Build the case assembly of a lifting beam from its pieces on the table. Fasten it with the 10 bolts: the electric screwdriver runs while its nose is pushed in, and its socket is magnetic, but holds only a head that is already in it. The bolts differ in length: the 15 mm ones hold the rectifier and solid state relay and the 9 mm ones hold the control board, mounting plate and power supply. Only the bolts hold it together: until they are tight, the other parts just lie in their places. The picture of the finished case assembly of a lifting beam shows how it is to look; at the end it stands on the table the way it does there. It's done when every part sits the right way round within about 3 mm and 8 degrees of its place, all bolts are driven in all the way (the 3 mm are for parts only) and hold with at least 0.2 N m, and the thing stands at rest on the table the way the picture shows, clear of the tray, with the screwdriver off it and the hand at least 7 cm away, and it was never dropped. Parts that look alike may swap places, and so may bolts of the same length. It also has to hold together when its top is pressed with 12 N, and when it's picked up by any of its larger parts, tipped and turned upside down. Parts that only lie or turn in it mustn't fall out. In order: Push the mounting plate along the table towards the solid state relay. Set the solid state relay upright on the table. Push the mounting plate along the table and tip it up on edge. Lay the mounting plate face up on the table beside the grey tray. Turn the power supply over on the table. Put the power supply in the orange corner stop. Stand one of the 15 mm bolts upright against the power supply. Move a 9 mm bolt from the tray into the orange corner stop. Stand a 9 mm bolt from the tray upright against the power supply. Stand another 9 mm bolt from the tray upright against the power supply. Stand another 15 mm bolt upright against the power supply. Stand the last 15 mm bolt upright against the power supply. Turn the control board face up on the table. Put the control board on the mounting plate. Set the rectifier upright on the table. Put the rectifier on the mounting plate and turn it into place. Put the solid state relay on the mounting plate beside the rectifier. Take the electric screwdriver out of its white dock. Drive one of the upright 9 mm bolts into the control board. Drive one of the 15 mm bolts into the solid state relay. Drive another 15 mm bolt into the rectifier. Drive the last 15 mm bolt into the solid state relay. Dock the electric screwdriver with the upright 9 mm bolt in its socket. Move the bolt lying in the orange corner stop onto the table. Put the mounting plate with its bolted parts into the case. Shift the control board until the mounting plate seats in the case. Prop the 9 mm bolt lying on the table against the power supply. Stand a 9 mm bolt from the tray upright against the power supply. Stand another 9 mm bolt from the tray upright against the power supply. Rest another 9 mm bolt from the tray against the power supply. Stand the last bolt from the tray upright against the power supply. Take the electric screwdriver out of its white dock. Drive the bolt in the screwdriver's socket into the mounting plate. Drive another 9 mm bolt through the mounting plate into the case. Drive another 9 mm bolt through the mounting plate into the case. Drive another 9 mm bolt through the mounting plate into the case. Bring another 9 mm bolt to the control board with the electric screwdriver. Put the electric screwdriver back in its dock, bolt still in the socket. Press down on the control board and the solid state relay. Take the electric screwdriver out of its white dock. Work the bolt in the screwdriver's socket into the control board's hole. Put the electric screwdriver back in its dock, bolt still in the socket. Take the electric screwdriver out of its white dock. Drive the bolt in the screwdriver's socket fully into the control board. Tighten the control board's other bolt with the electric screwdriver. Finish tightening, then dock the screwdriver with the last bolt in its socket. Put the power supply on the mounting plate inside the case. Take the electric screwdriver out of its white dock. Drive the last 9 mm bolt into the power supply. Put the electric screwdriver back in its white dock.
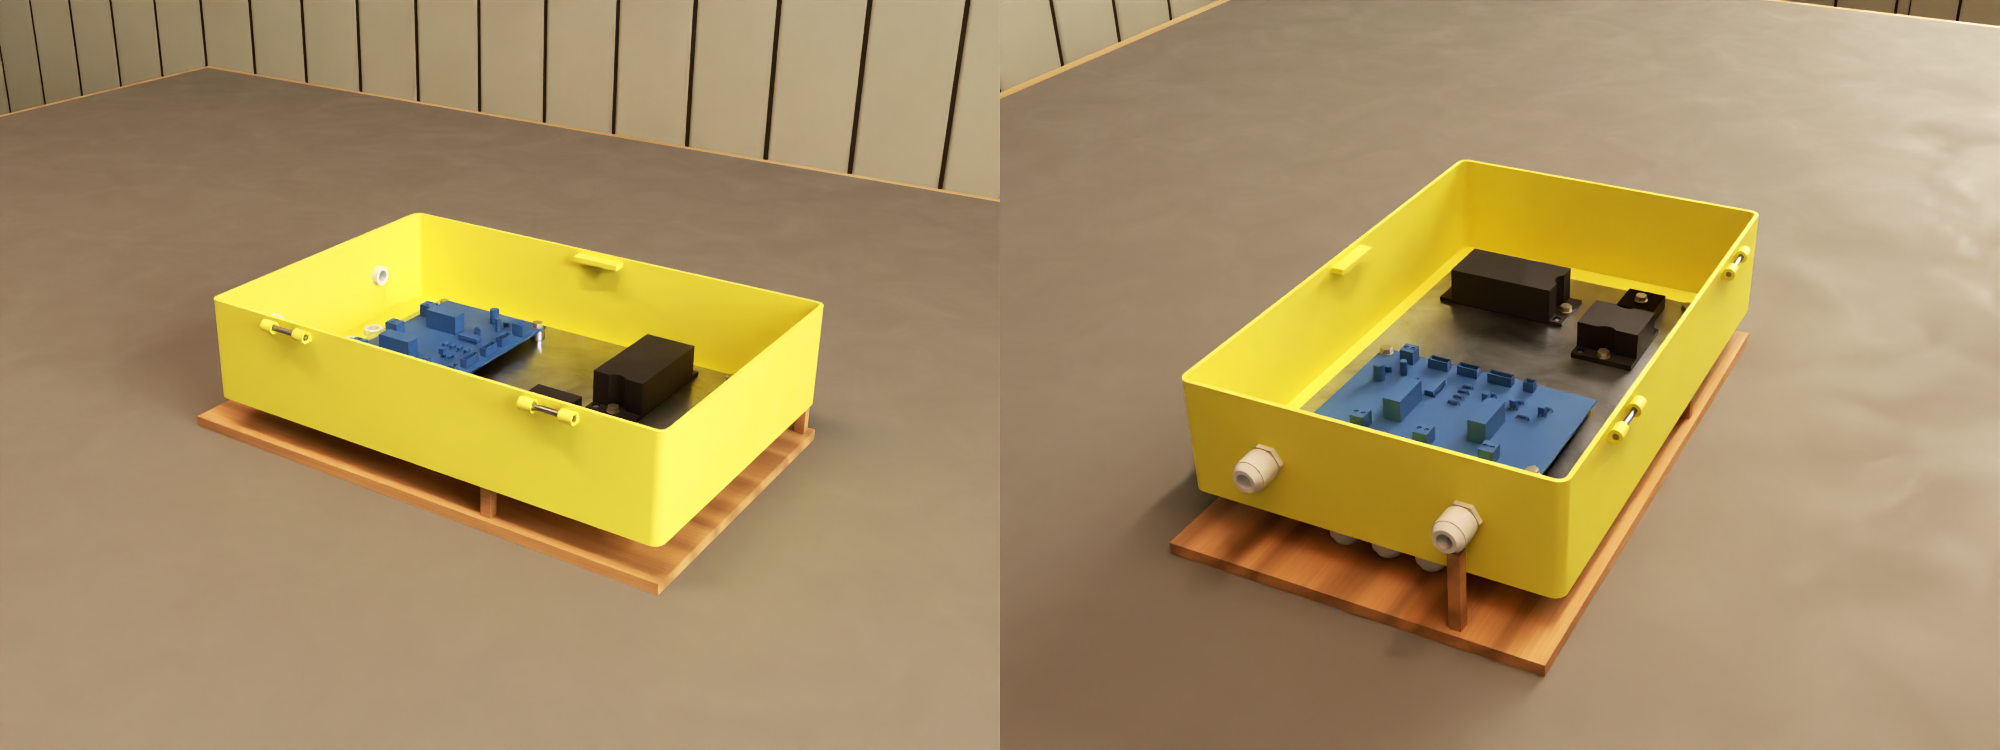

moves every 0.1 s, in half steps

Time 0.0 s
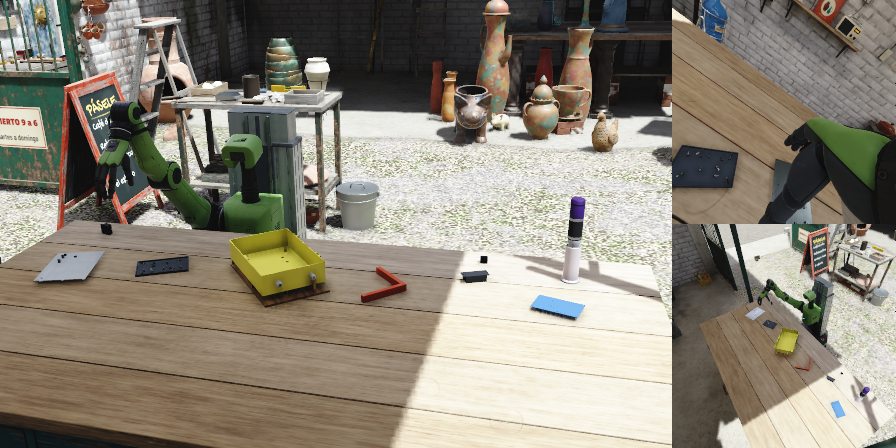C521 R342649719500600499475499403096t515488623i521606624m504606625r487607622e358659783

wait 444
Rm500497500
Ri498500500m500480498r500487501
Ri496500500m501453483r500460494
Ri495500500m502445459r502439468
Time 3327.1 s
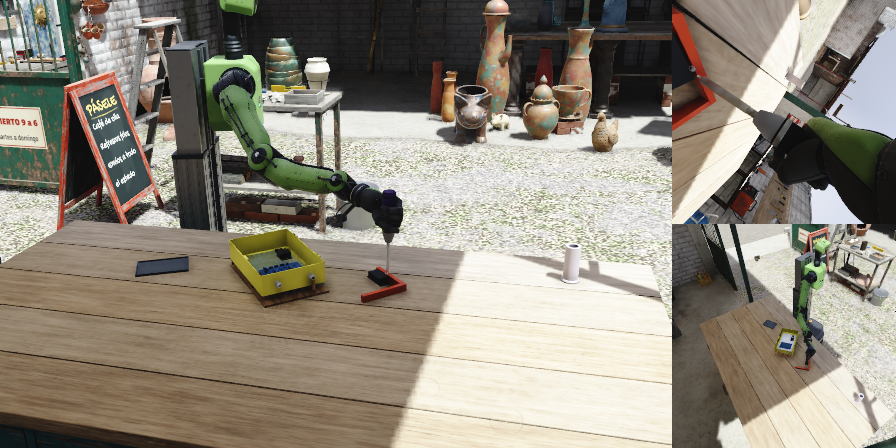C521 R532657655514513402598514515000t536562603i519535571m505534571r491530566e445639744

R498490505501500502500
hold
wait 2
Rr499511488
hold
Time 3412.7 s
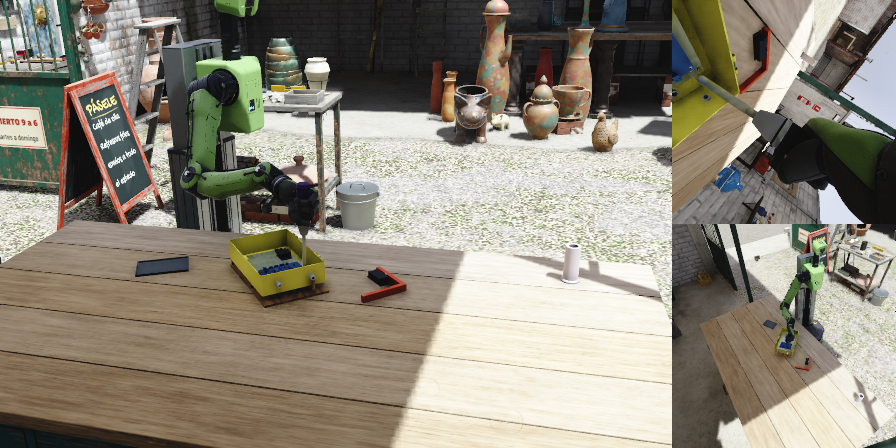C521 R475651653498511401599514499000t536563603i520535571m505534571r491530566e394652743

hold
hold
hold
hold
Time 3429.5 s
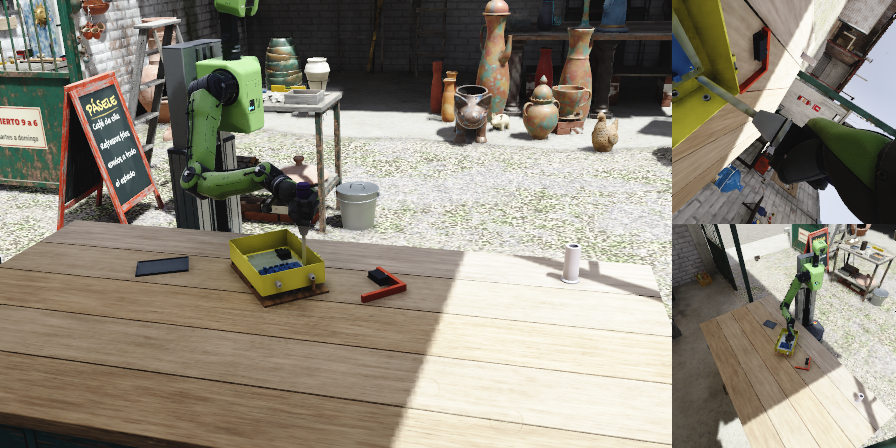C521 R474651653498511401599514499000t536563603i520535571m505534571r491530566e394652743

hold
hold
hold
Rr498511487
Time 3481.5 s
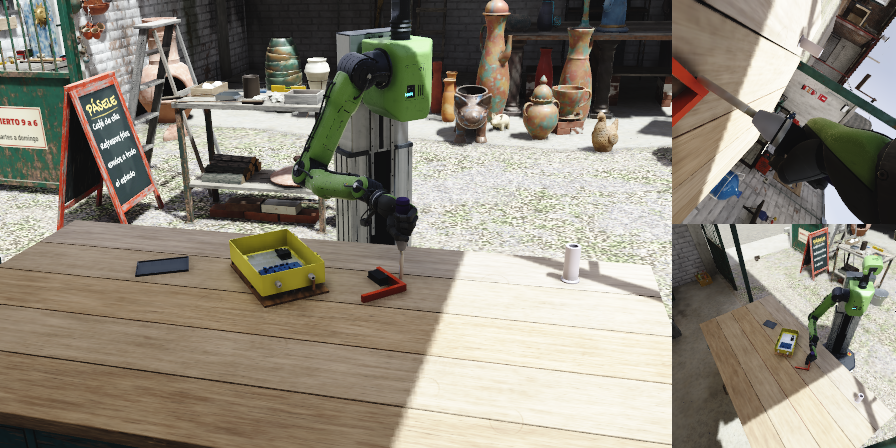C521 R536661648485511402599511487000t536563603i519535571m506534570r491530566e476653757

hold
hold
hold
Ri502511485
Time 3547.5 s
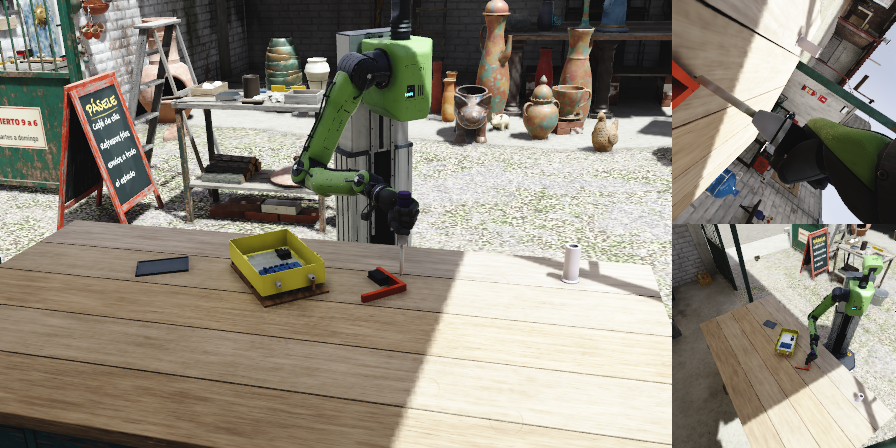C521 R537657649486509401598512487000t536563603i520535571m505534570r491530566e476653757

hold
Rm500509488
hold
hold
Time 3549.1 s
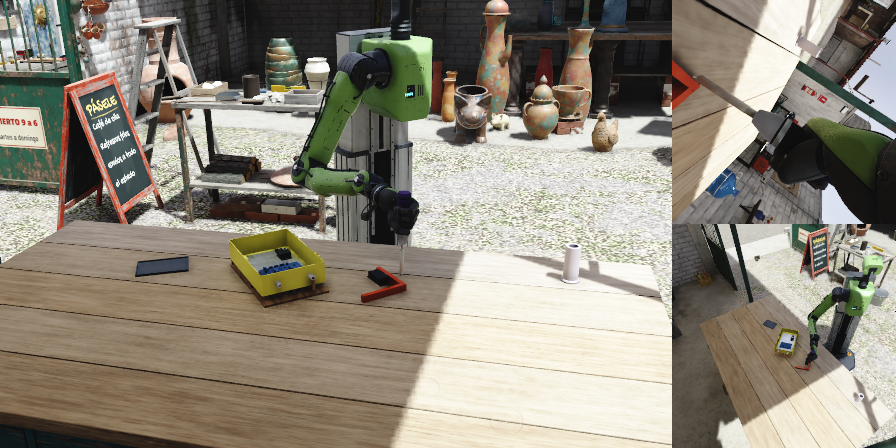C521 R537657649486509401598512487000t536563603i520535571m506534570r491530566e476653757

Rm500509488
hold
hold
hold
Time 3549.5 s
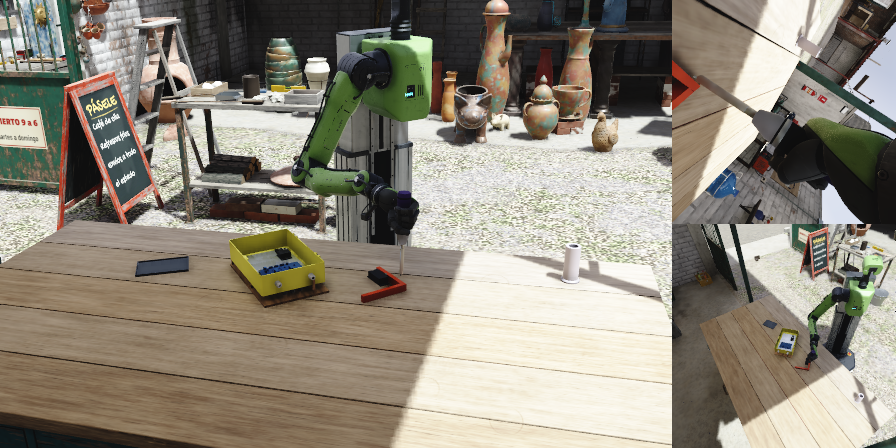C521 R537657649486509401598512487000t536563603i520535571m506534570r491530566e476653757

hold
hold
hold
hold
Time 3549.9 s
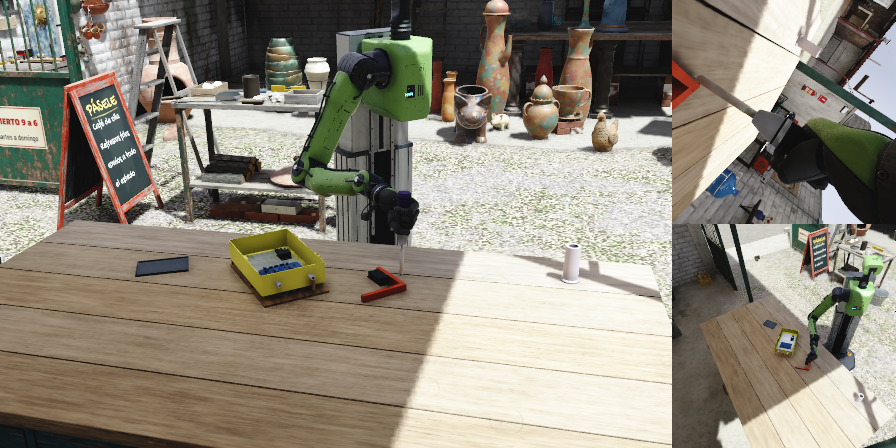C521 R537657649486509401598512487000t536563603i520535571m506534570r491530566e476653757

hold
hold
Rm499509488
Rr498511487
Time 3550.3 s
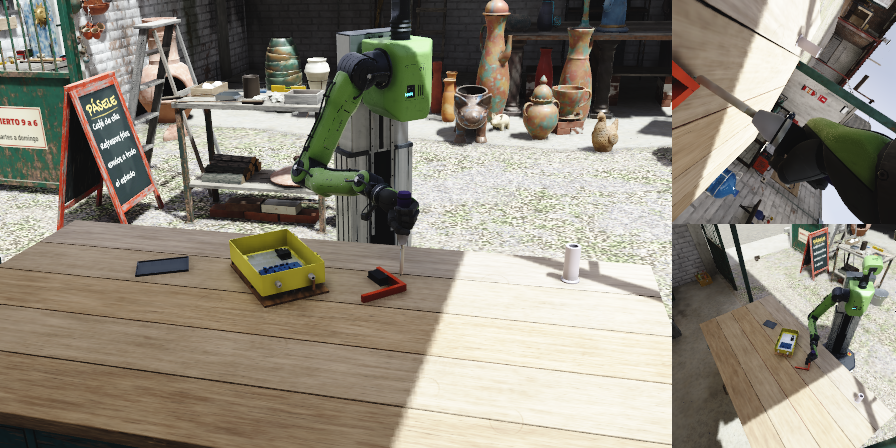C521 R537657649486509401598512487000t536563603i520535571m505534570r491530566e476653757

hold
hold
hold
Rr499511487
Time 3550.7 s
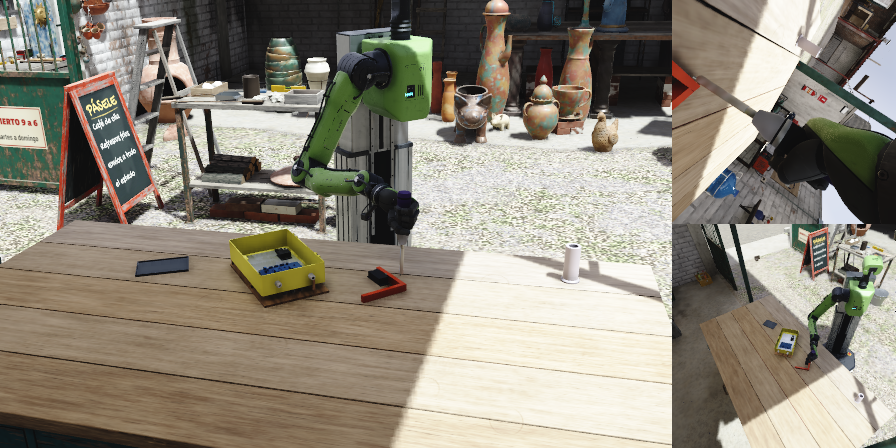C521 R537657649486509401598512487000t536563603i520535571m505534570r490530566e476653757

Rm500509489
hold
Rr500511487
hold
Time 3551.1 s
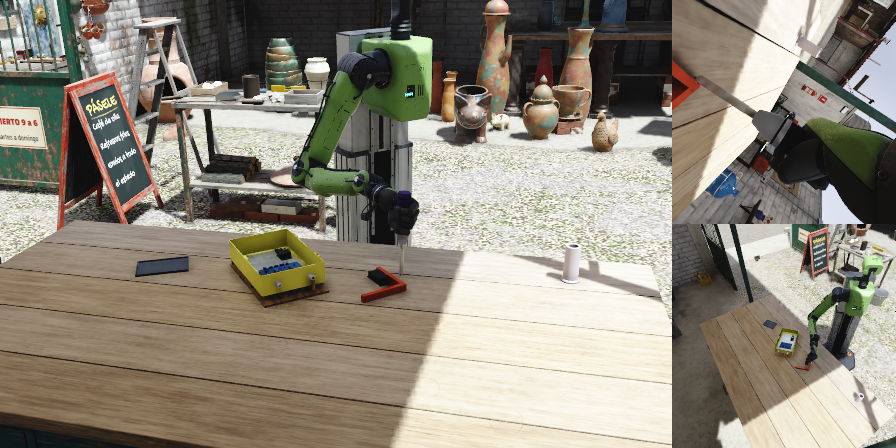C521 R537657649486509401598512487000t536563603i520535571m505534570r491530566e476653757

Rm501509488
hold
hold
hold
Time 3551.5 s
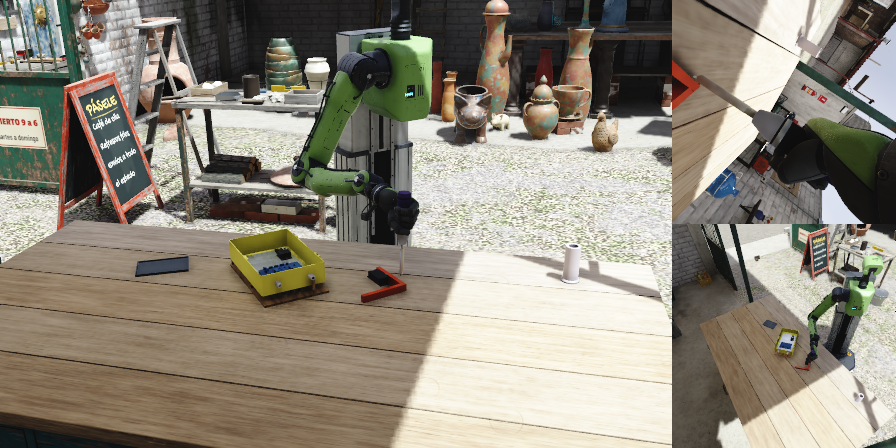C521 R537657649486509401598512487000t536563603i520535571m506534570r491530566e476653757

hold
Ri501511485
hold
hold
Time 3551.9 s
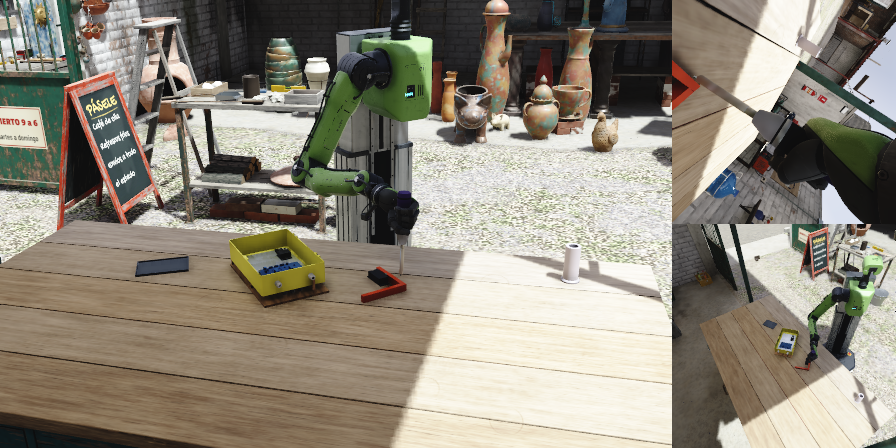C521 R537657649486509401598512487000t536563603i519535571m506534570r491530566e476653757

hold
hold
Rm500509489
Ri502511485
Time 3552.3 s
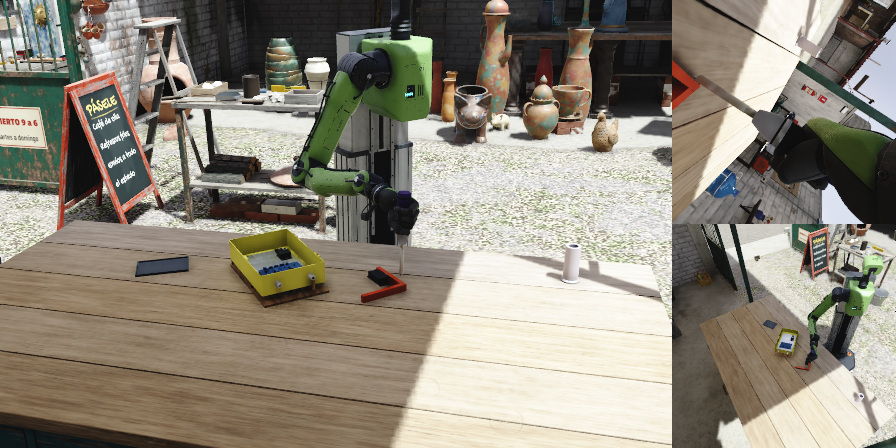C521 R537657649486509401598512487000t536563603i519535571m506534570r491530566e476653757

hold
hold
R499500503502500499500r499511487
R498508501504500498500
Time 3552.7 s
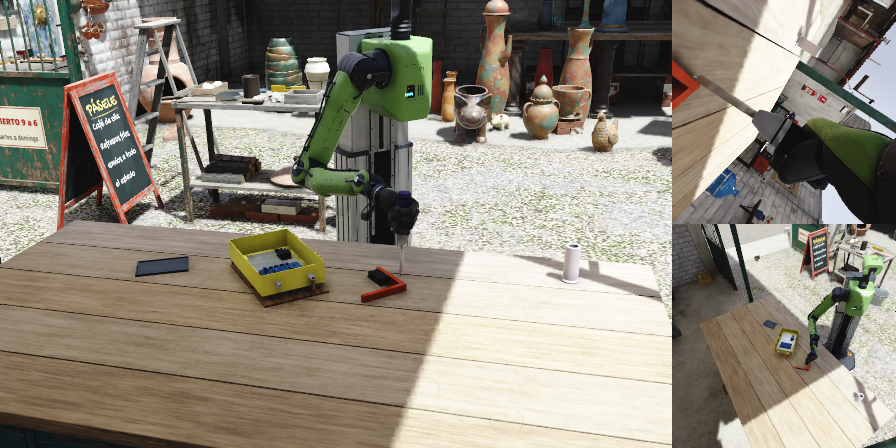C521 R537657649486509401598512487000t536563603i519535571m506534570r491530566e476653757

R498514501
R498514501504500498500
R499512503
R499510503m499509488
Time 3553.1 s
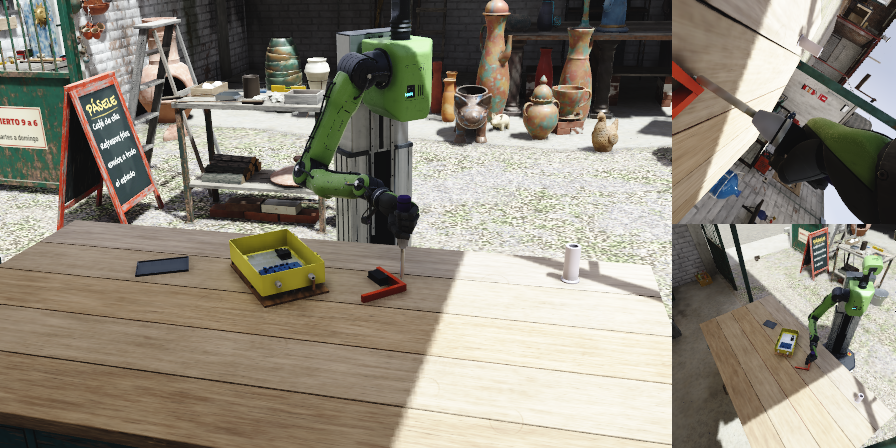C521 R537660648485510402598511486000t536563603i519535571m506534570r491530566e477654757

R498506505
R498502505
hold
hold
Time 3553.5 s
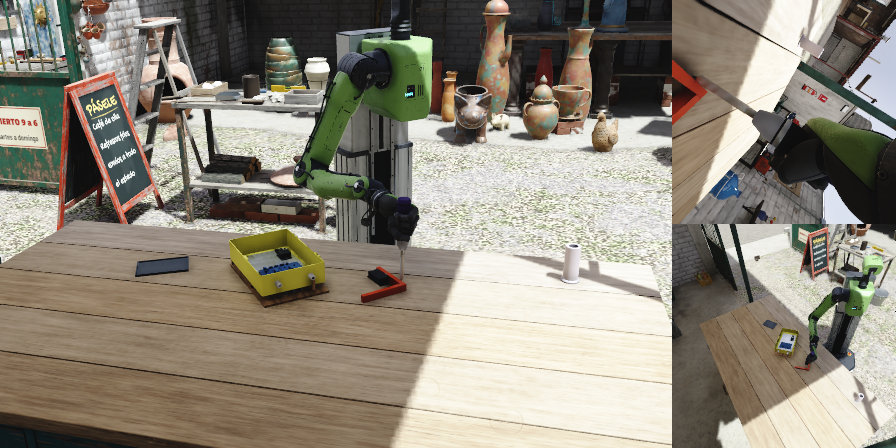C521 R536661648485511402598511486000t536563603i519535571m505534570r491530566e477654757

hold
Rm500509488
hold
hold
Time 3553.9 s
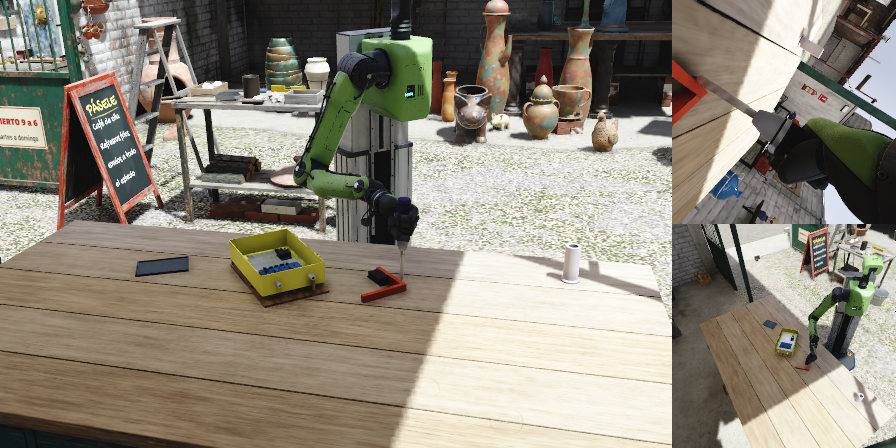C521 R536661649485511402598511486000t536563603i519535571m505534570r491530566e477654757

R497498504m501509488
R496498502
R494500501
R493500499i502511485
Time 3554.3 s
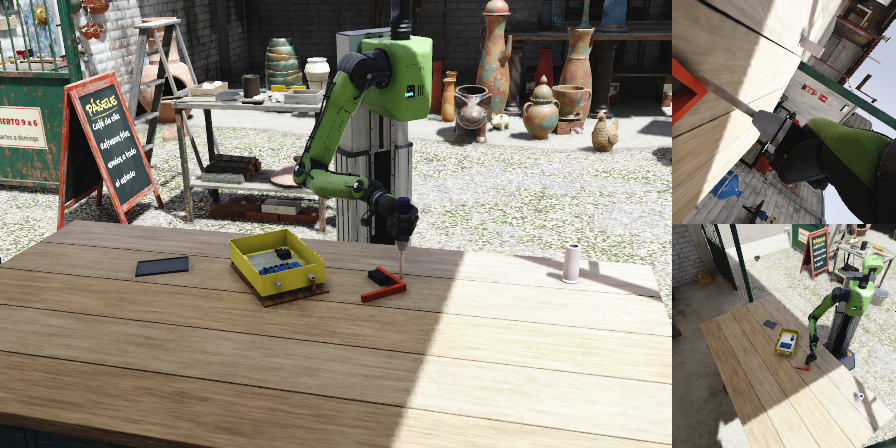C521 R536661648485511402598511486000t536563603i519535571m506534570r491530566e477653757

R491500500
hold
R492500502
R491500500
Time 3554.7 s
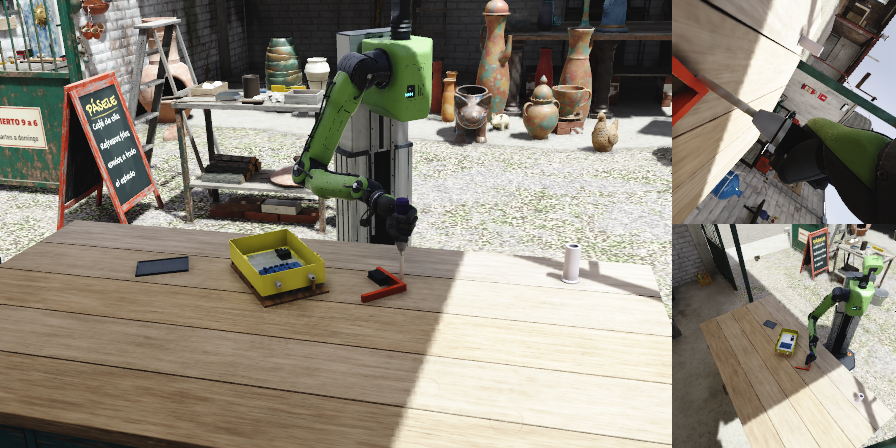C521 R535661648485511402599510486000t536563603i520535571m506534570r491530566e476653757

hold
R492498502m499509488
hold
hold
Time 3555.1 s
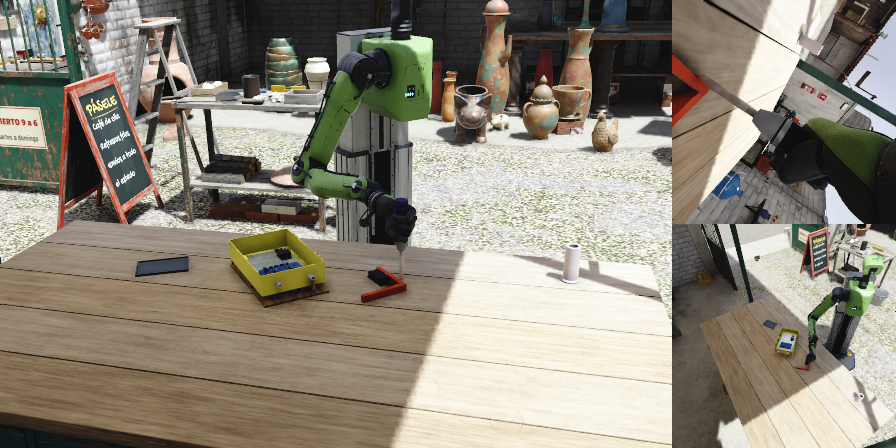C521 R535661647485512402599509486000t536563603i520535571m505534570r491530566e475653756

hold
hold
hold
hold
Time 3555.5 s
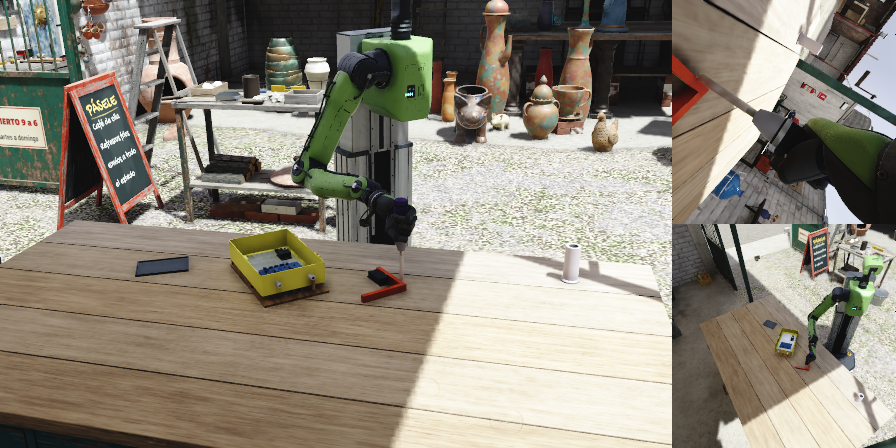C521 R535661647485512402599509486000t536563603i520535571m505534570r491530566e476653756

hold
hold
R493500503
hold
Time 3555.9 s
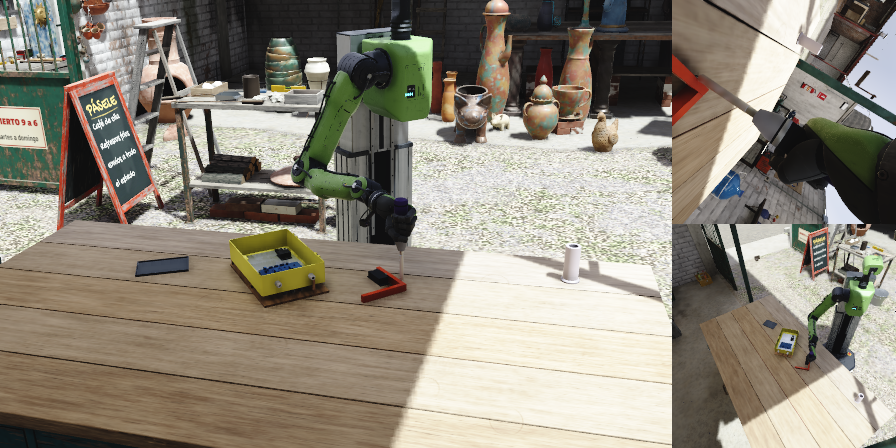C521 R535661647485512402599509486000t536563603i520535571m505534570r491530566e475653756

Rm500509489
hold
Ri502510485r498511487
hold
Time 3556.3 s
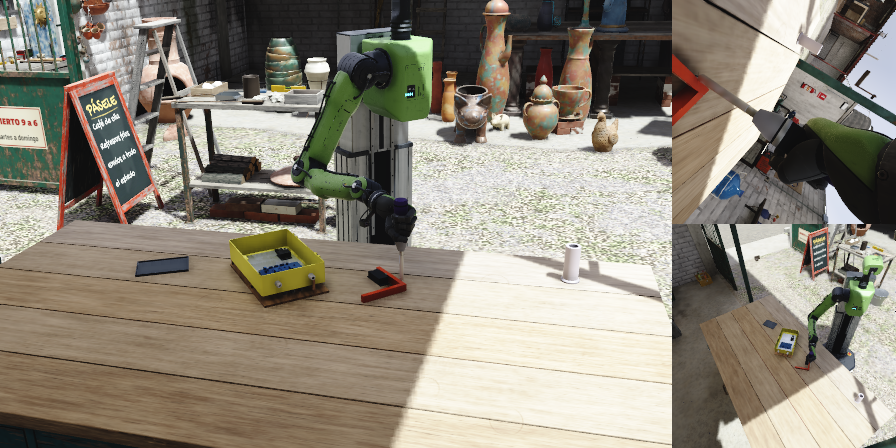C521 R535661647485512402599509486000t536563603i520535571m505534570r491530566e475653756

hold
hold
Rm500509488
hold
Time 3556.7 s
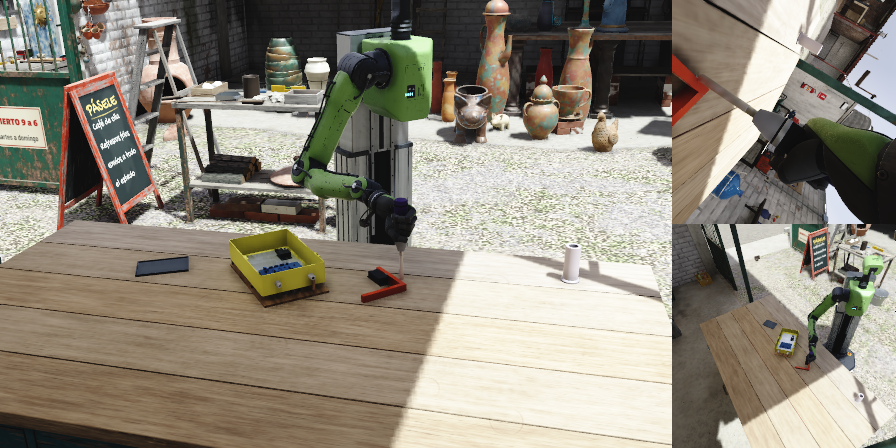C521 R535661647485512402599509486000t536563603i520535571m505534570r491530566e475653756

Rr499511486
hold
hold
hold
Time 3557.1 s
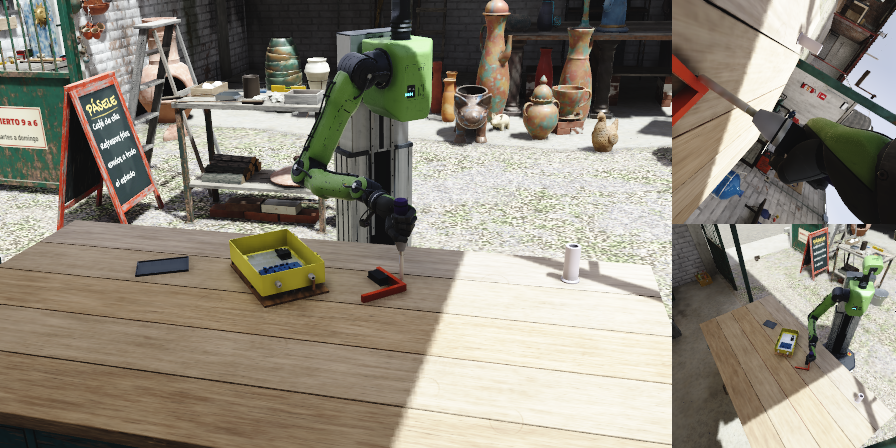C521 R535661647485512402599509486000t536563603i520535571m505534570r491530566e475653756

hold
hold
Rr499511486
hold
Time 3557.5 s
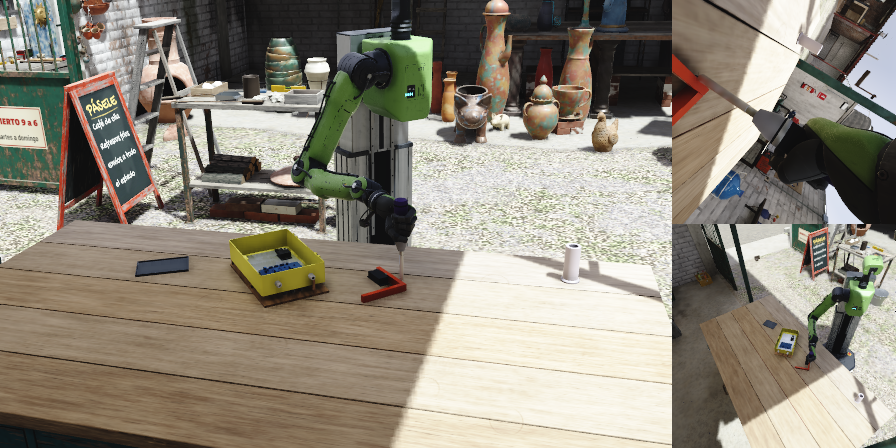C521 R535661647485512402599509486000t536563603i520535571m505534570r491530566e475653756

hold
hold
hold
hold
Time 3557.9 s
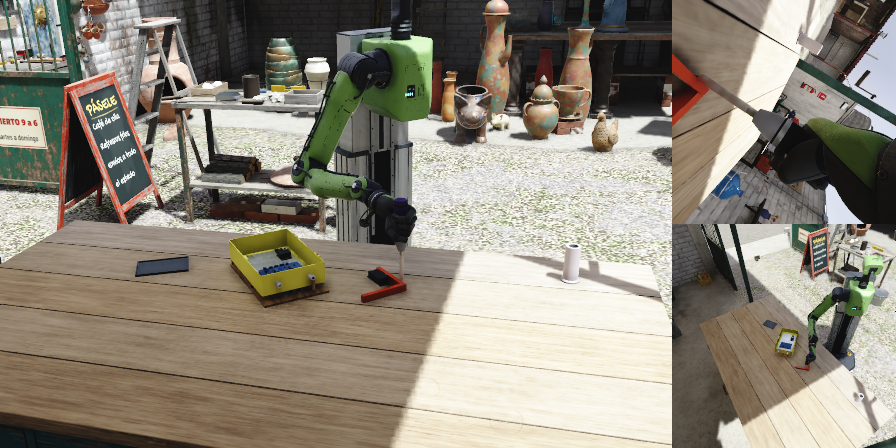C521 R535661647485512402599509486000t536563603i520535571m506534570r491530566e475653756

R496498506496496506500
R496496506r500511486
hold
R495496504499498507500
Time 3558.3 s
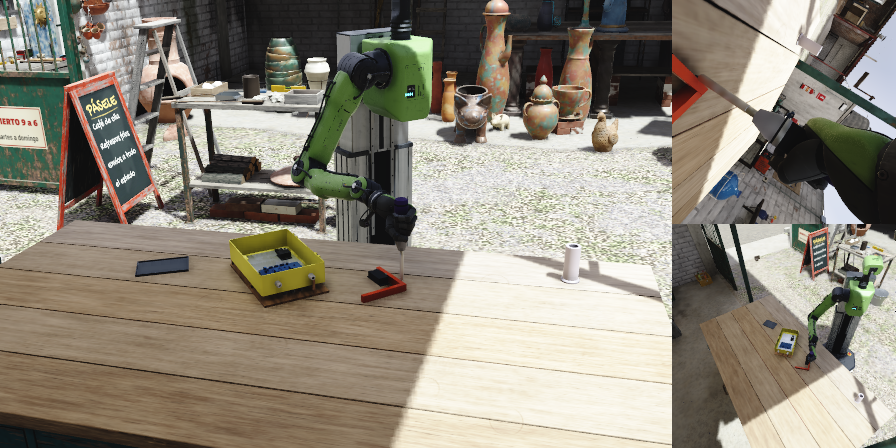C521 R535661647486511402599509487000t536563603i520535571m506534570r491530566e475653756

hold
hold
R493496503
Rr499511486
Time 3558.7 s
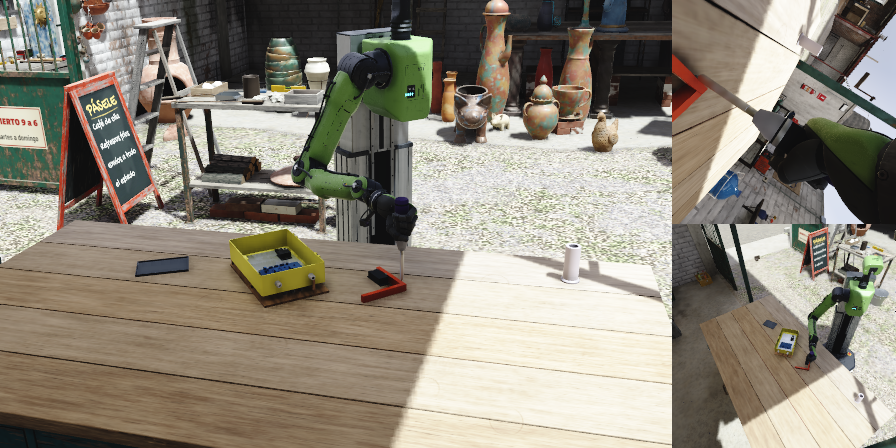C521 R535660647486511402599510487000t536563603i520535571m506534570r492530566e476653756

hold
hold
hold
Ri501510485
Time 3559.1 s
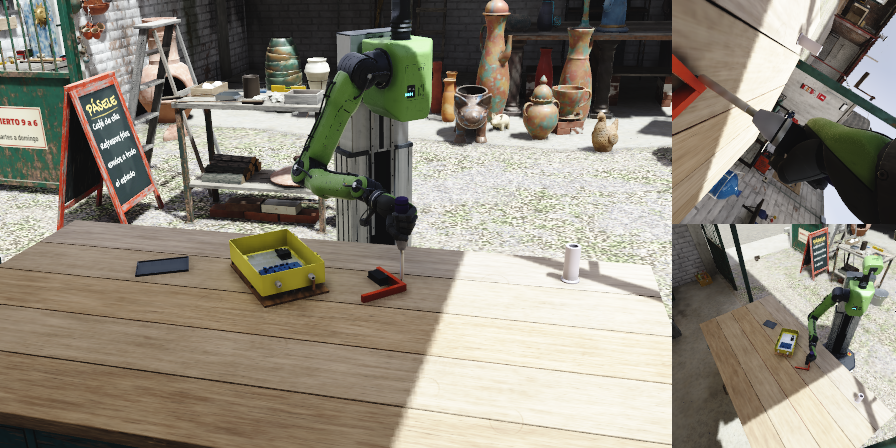C521 R535660647486511402599510487000t536563603i520535571m506534570r491530566e476653756

hold
hold
Rr498511486
hold
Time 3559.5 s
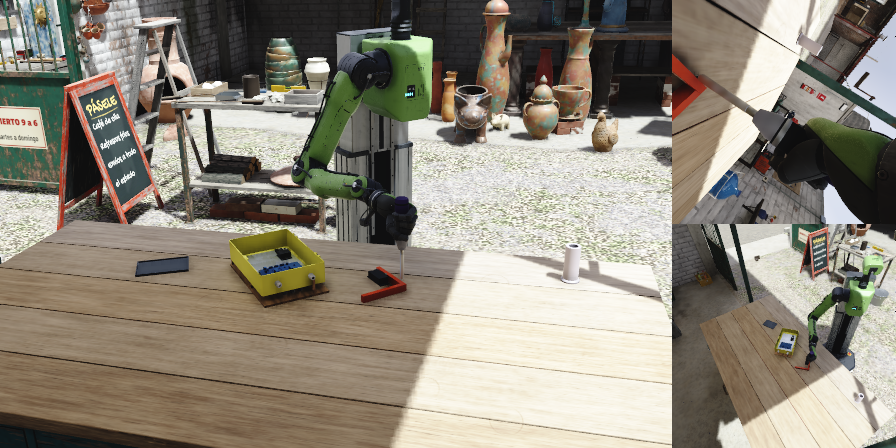C521 R535660647486511402599509487000t536563603i519535571m506534570r491530566e476653756

hold
hold
hold
hold
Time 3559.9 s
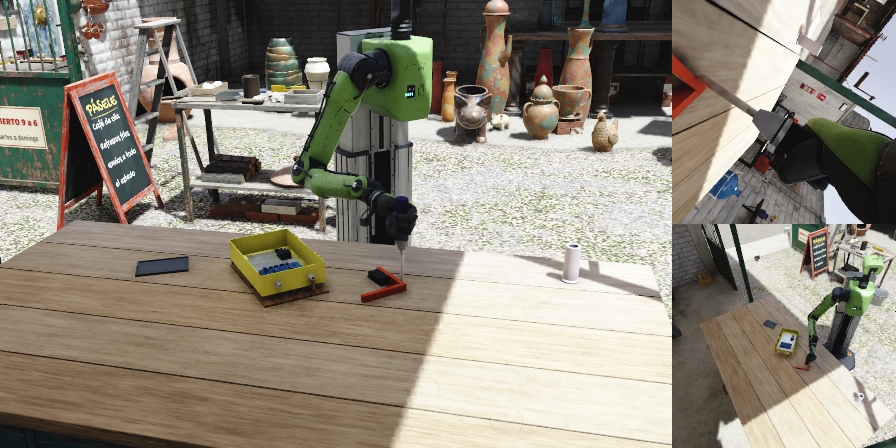C521 R535660647485511402599509486000t536563603i519535571m505534570r491530566e476653756

hold
Rr499511486
hold
hold
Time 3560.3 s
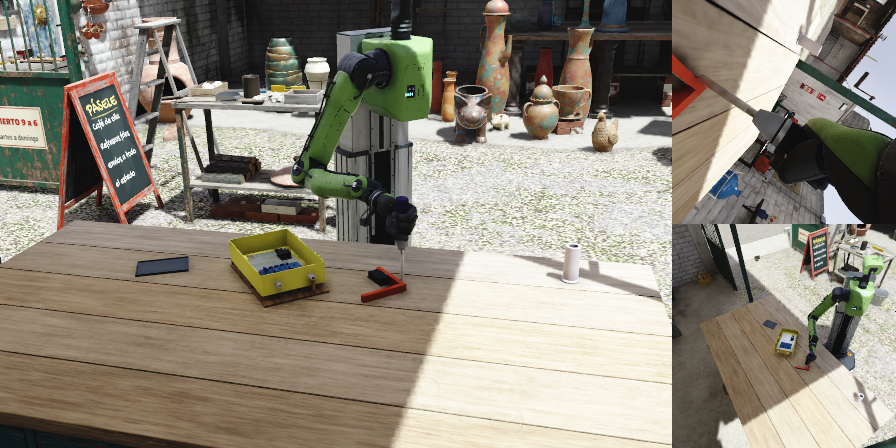C521 R535660647486511402599509486000t536563603i519535571m505534570r491530566e476653756

hold
hold
hold
Rr500511486
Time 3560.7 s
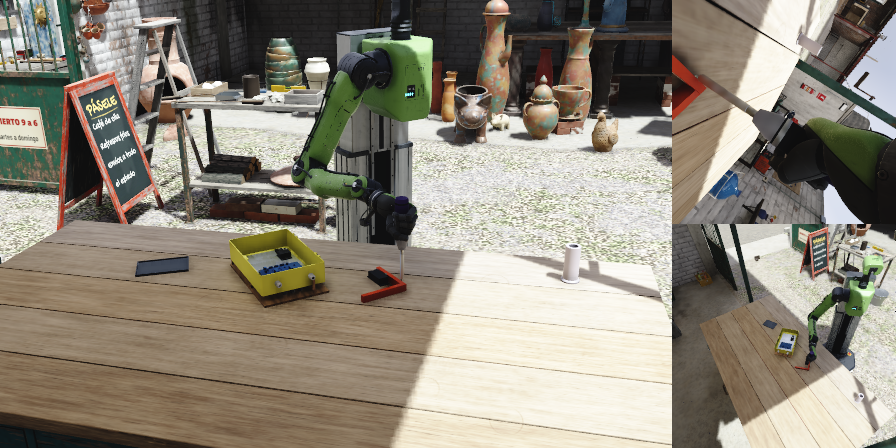C521 R535660647485511402599509486000t536563603i519535571m505534570r491530566e476653756

hold
Ri502510485
hold
hold
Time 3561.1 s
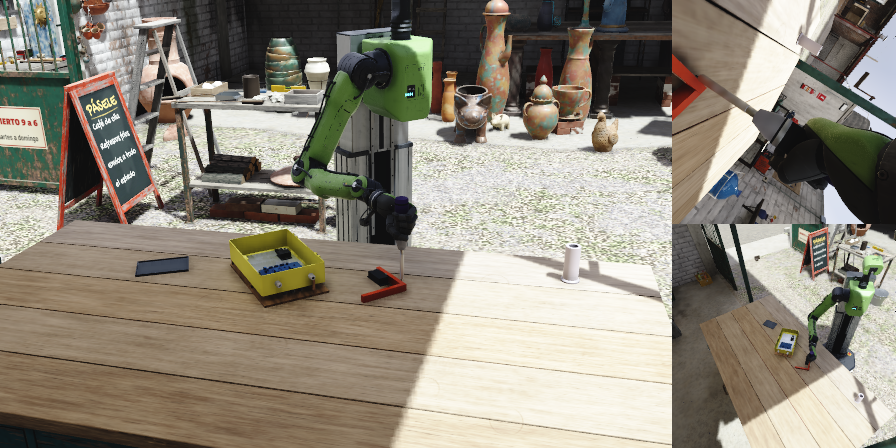C521 R535660647486511402599510487000t536563603i520535571m506534570r491530566e475653756

hold
hold
Rr499511486
hold
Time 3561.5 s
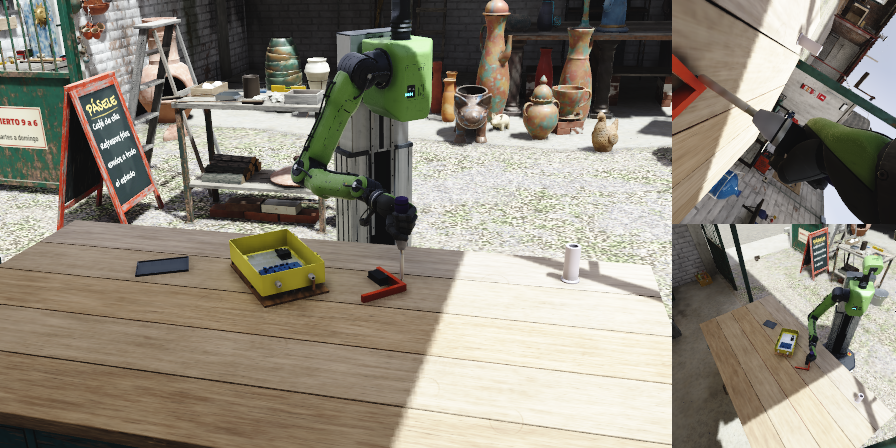C521 R535660647486511402599510487000t536563603i520535571m506534570r491530566e475653756

hold
hold
hold
R494500505
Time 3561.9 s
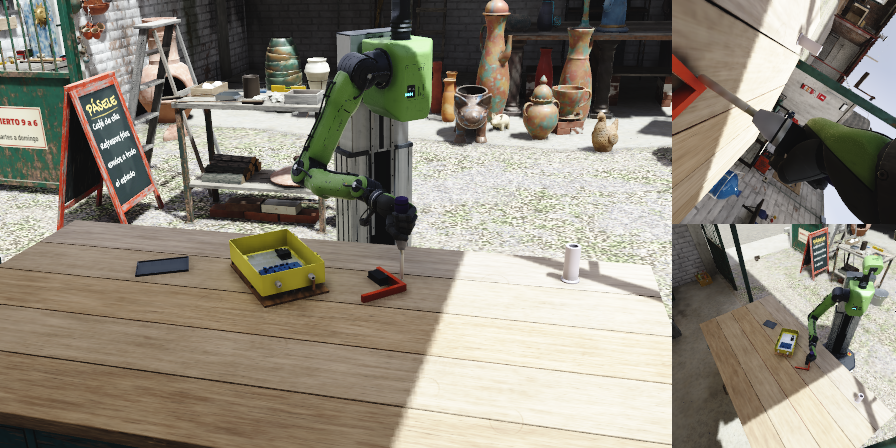C521 R535660647486511402599510487000t536563603i520535571m506534570r491530566e475653756

R498500505
R501500506
R504500509i502510484
R504498509r498511487
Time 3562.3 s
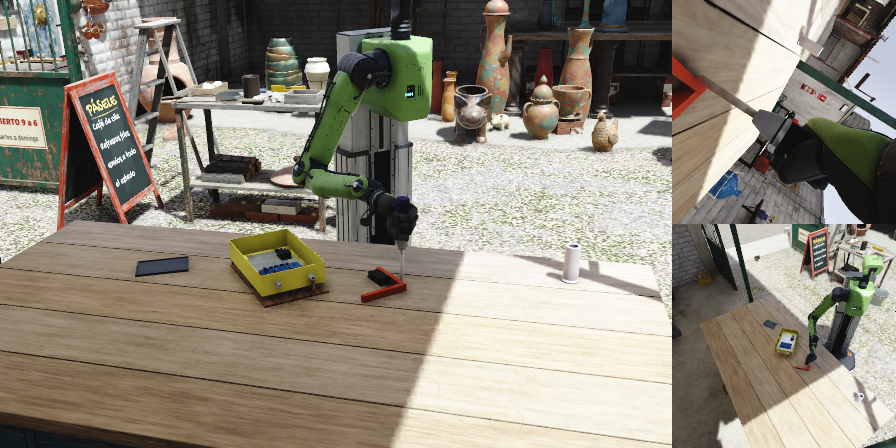C521 R536660648486510402599511487000t536563603i520535571m505534570r491530566e476653757

R504498509
R506498508
R506496508
R503494507503500501500r499511487
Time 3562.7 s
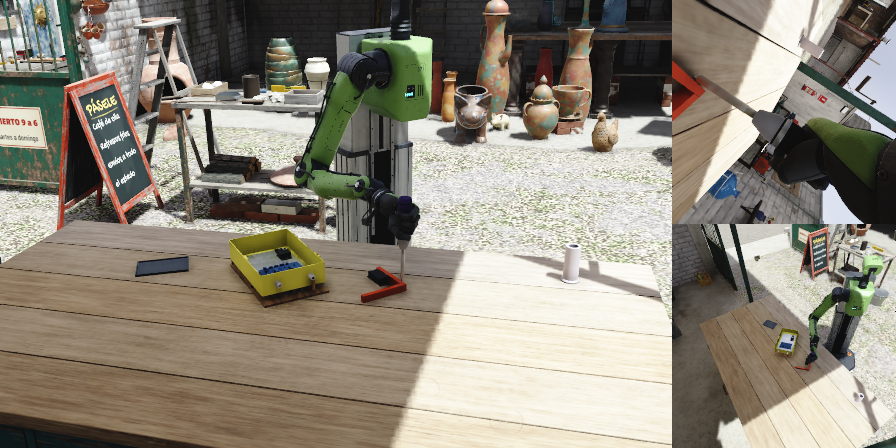C521 R537660649486509401598512487000t536563603i520535571m505534570r491530566e478654758

R501490506
R500490504
Rm500509488
Rr500511487
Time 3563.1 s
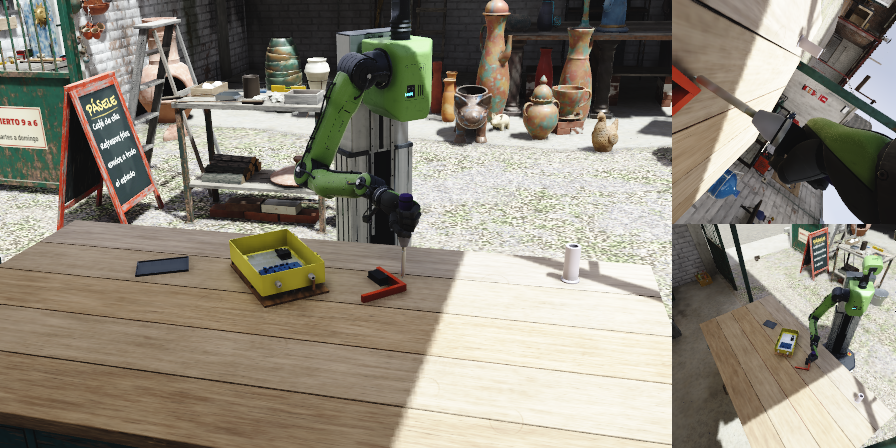C521 R538658649485510402598512486000t536563603i520535571m505534570r491530566e478654757

hold
hold
hold
hold
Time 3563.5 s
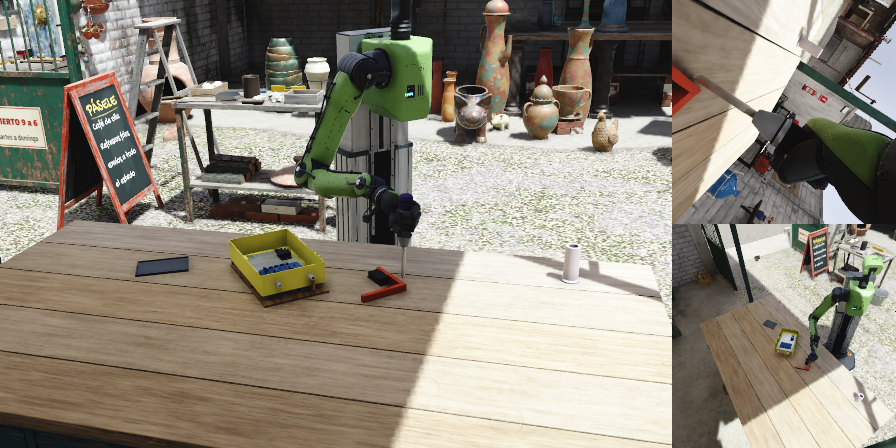C521 R538658649485510402598512486000t536563603i520535571m505534570r491530566e478654757

hold
hold
hold
Ri502511485
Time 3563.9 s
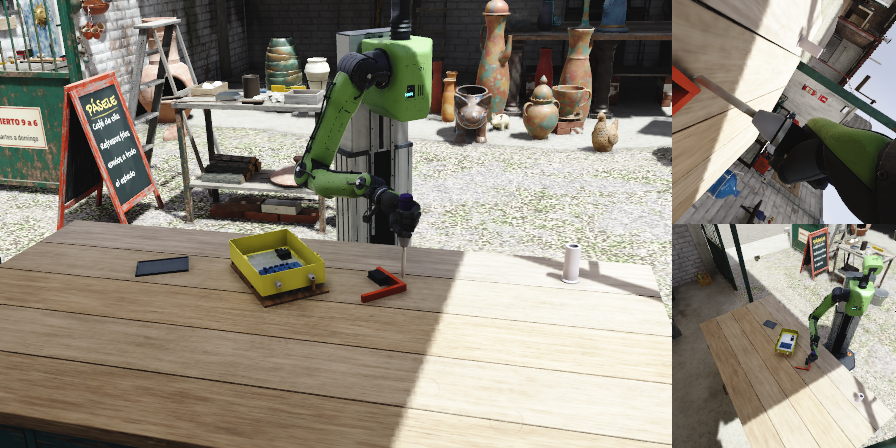C521 R538658649485510402598512486000t536563603i520535571m505534570r491530566e478654757

hold
hold
hold
hold
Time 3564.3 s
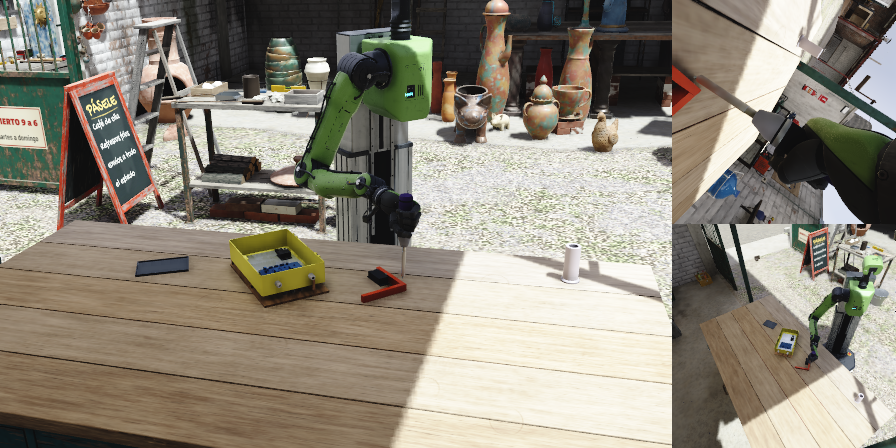C521 R538659649485510402598512486000t536563603i520535571m505534570r491530566e478654757

Rr499511487
hold
hold
hold
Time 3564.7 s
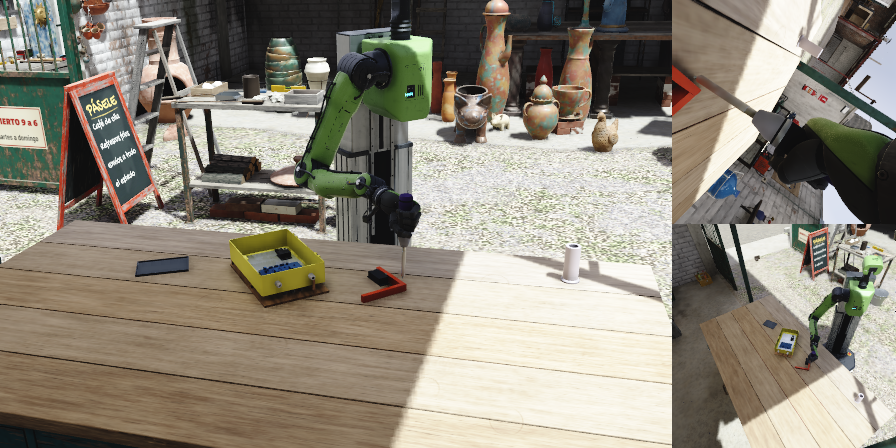C521 R538659649485510402598512486000t536563603i520535571m505534570r491530566e478654757

hold
hold
hold
Ri501511485
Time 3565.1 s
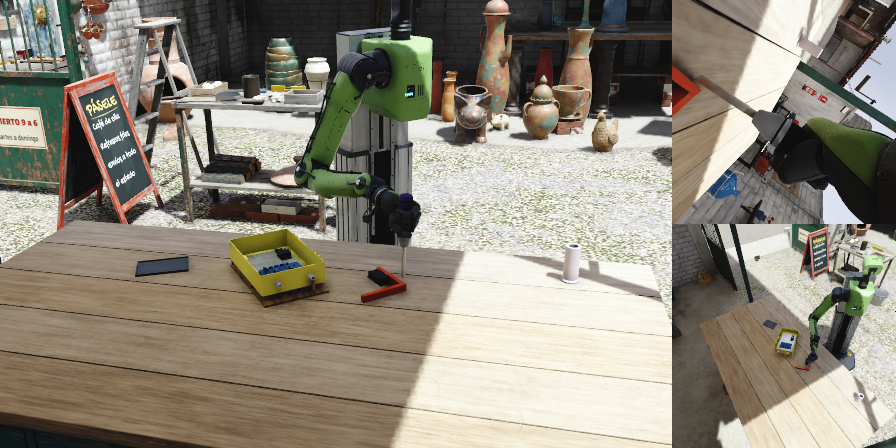C521 R538659649485510402598512486000t536563603i520535571m505534570r491530566e478654757

hold
hold
hold
hold
